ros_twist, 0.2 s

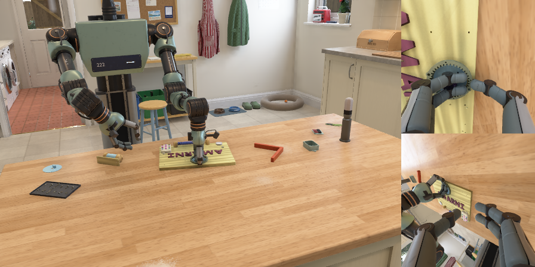R 603 -28 156, -21 61 -77, -12 -79 -60, 25, tips 0 -22 146, 12 21 147, -12 21 147. L 594 230 16, -1 0 -100, 96 -28 -1, 5, tips 0 13 130, 12 -10 131, -12 -9 130. Base. Camera 1840 -184 617, -89 30 -34, 33 94 -4

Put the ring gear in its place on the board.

right_twist: {linear: {x: 0.000, y: 0.000, z: 0.000}, angular: {x: 0.00, y: 0.00, z: 0.00}}
right_gripper: {position: 0.025}
right_thumb: {thumb_x: 0.000, thumb_y: 0.000, thumb_z: 0.000}
right_index: {index_x: 0.000, index_y: 0.000, index_z: 0.000}
right_middle: {middle_x: 0.000, middle_y: 0.000, middle_z: 0.000}
left_twist: {linear: {x: -0.005, y: 0.001, z: -0.002}, angular: {x: 0.00, y: 0.00, z: 0.00}}
left_gripper: {position: 0.000}
left_thumb: {thumb_x: 0.000, thumb_y: 0.000, thumb_z: 0.000}
left_index: {index_x: 0.000, index_y: 0.000, index_z: 0.000}
left_middle: {middle_x: 0.000, middle_y: 0.000, middle_z: 0.000}
cmd_vel: {linear: {x: 0.000, y: 0.000}, angular: {z: 0.00}}
